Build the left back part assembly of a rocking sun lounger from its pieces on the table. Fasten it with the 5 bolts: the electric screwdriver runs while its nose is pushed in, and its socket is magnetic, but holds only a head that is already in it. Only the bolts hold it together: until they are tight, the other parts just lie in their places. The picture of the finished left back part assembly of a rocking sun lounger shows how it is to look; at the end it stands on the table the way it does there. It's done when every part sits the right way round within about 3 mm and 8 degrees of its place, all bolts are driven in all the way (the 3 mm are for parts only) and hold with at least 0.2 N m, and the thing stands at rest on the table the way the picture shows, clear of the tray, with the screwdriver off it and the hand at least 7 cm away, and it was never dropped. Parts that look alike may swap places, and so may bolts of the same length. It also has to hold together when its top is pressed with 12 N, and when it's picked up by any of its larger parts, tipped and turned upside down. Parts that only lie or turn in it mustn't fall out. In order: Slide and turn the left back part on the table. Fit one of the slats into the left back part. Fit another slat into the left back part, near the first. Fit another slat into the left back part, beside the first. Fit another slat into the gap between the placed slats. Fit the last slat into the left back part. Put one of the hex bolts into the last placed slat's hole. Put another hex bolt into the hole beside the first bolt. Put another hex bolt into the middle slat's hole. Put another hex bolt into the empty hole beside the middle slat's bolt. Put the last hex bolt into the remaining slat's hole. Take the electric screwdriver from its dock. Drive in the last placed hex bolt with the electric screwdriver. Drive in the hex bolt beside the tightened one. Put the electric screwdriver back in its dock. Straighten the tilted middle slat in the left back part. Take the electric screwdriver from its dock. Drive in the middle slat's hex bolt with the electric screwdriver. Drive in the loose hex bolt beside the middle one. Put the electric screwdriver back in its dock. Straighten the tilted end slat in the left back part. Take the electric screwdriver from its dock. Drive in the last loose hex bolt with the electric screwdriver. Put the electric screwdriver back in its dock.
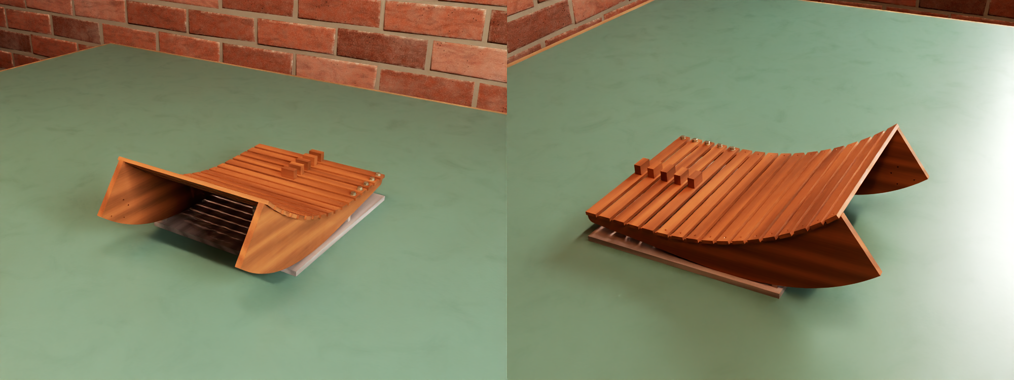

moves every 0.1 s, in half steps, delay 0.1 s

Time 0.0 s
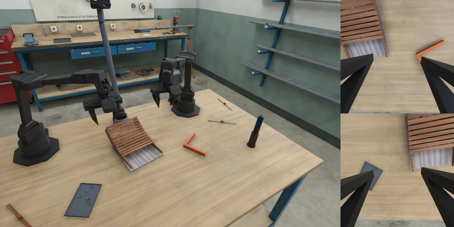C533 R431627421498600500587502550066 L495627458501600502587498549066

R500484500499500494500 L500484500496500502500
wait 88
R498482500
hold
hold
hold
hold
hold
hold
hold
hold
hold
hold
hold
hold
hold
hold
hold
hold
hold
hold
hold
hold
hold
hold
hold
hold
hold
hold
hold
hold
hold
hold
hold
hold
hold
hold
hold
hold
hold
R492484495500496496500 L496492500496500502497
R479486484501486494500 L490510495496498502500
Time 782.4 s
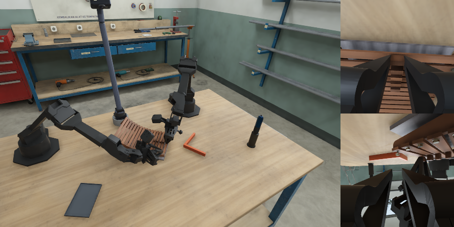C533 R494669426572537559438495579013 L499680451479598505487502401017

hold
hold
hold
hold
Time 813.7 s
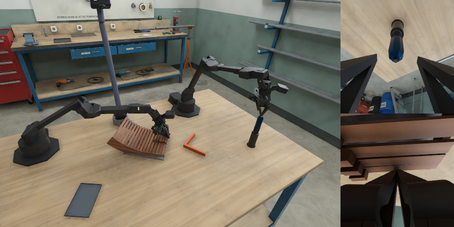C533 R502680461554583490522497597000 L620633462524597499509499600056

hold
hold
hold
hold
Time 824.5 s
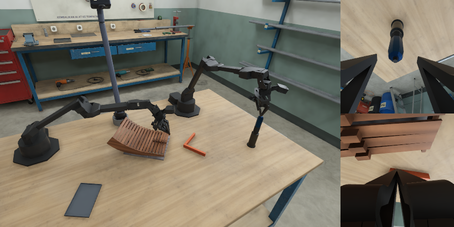C533 R502672461555583491522496597000 L620633462524597499509499600056

hold
hold
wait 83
R506440497501500488514
R503438490501500486506
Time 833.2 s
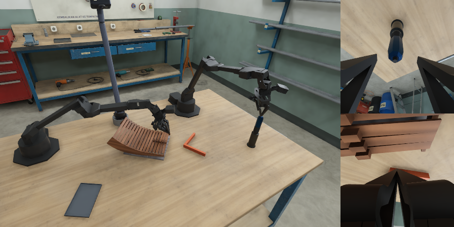C533 R502672461555583491522496598000 L620633462524597499509499600056

R500436482501502484505
R494432475500502482500
R491434469500502480507
R487438467500500480500
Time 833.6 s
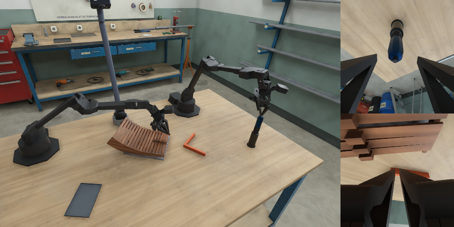C533 R501672459558581491521496598013 L620633462524597499509499600056

R483440464500500478508
R479442462498500476500
R475444460498500476508
R473446458498498474500
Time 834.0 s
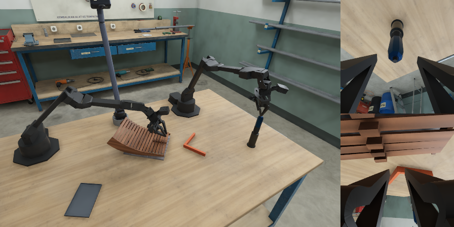C533 R497671455562578491521495598025 L620633462524597499509499600056

R479462460498498478500
R489490467497500484500
R498502476499502490500
R503494488 L502478502
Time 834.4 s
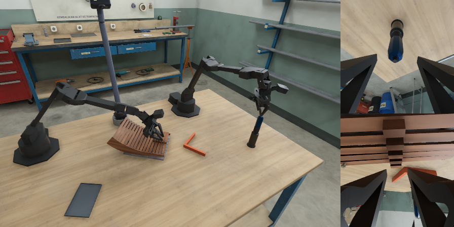C533 R493674449567573490520495598029 L620633462524597499509499600056

R507482493501500494504
hold
hold
R505480492500500496497
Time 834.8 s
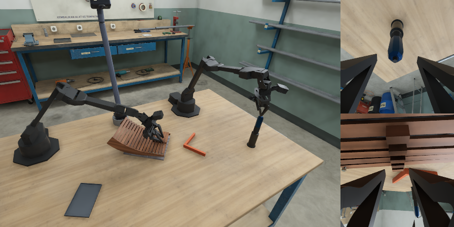C533 R494674449568573490519495598033 L620633462524597499509499600056

hold
hold
hold
hold
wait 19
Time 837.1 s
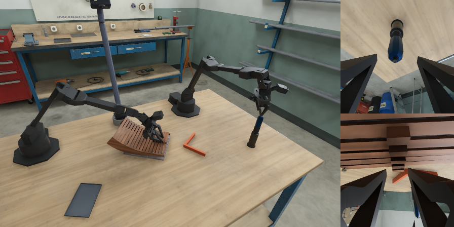C533 R493675449568573490519495598030 L620633462524597499509499600056

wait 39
R506476495
hold
hold
hold
hold
hold
hold
hold
hold
hold
hold
hold
hold
hold
hold
hold
hold
R510476495499500494503
R519480494
R527482492499500494495
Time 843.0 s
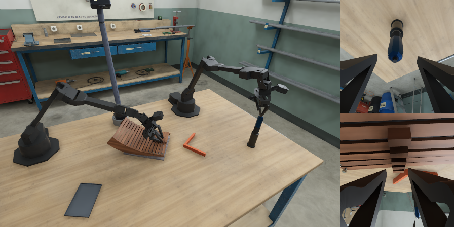C533 R493675449568573490519495598032 L620633462524597499509499600056

R533482493
R533478491
R529476490
R525476490
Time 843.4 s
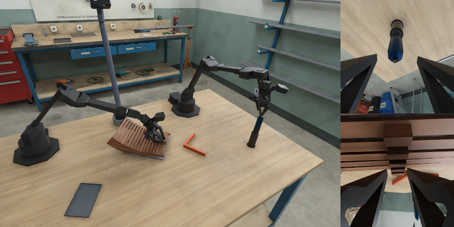C533 R496677449567573490519496598027 L620633462524597499509499600056

R523476490
R521476492
hold
hold
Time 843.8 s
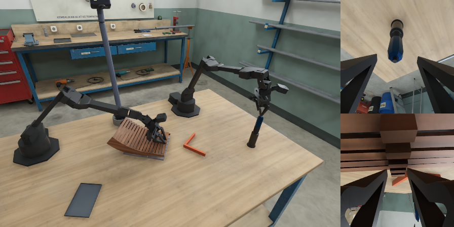C533 R498678449567573490519496598027 L620633462524597499509499600056

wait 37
R512464497501500492500
R512456505501500490500
R511448509
R511444511501498488500
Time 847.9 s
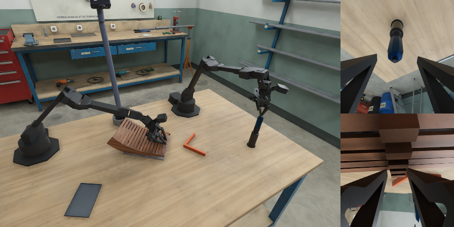C533 R498678449567573490519496598027 L620633462524597499509499600056

R511442513
hold
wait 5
R511444509501498488473
R511448507
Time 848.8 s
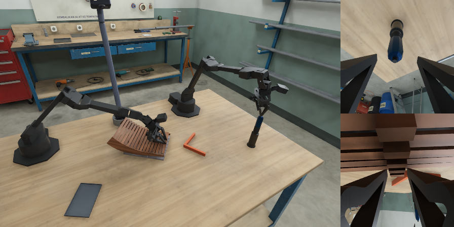C533 R498678449568573490519496598027 L620633462524597499509499600056

R512452503501500490500
R510454503501500492500
hold
hold
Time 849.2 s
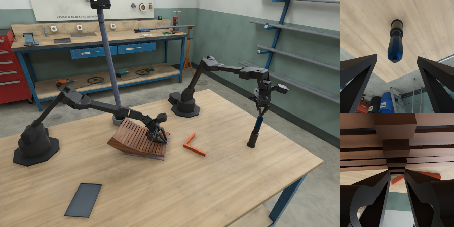C533 R498678449568573490519496598017 L620633462524597499509499600056

R510454503
hold
hold
hold
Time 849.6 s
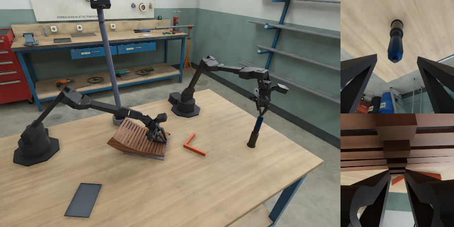C533 R498678449568573490519496598017 L620633462524597499509499600056

hold
hold
hold
hold
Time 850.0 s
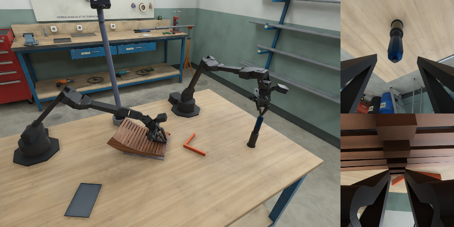C533 R498678449568573490519496598017 L620633462524597499509499600056

hold
hold
hold
hold
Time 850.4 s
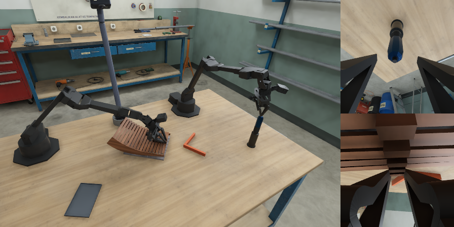C533 R498678449568573490519496598017 L620633462524597499509499600056

hold
hold
hold
hold
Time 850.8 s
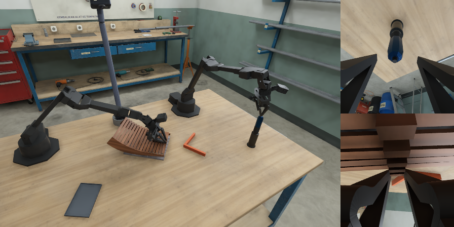C533 R498678449568573490519496598017 L620633462524597499509499600056

hold
hold
hold
hold
